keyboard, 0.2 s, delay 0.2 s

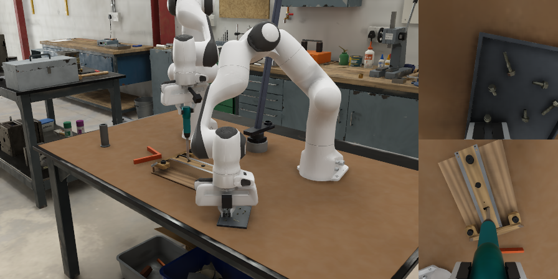R -96 419 1567, 0 100 0, -86 0 -51, 35. L 48 669 1197, 0 100 -1, 100 0 -2, 8. Camera 686, 0 33 95, 100 1 0

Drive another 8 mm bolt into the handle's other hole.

R> x34 L> x8
